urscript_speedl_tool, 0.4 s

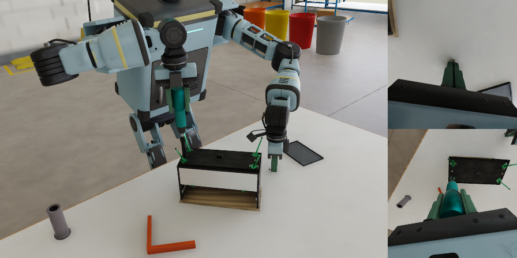R -69 390 853, 0 100 -3, 100 0 4, 36. L 239 704 967, 0 100 0, 23 0 97, 2. Base. Camera 716, -3 48 88, 100 7 0

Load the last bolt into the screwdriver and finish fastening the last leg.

speedl(in_tool([-0.007, 0.001, 0.001, 0.00, 0.00, 0.00]), a=5) # right
rq_move(255) # right
speedl(in_tool([0.000, 0.000, 0.000, 0.00, 0.00, 0.00]), a=5) # left
rq_move(255) # left
set_base([0.000, 0.000, 0.000])
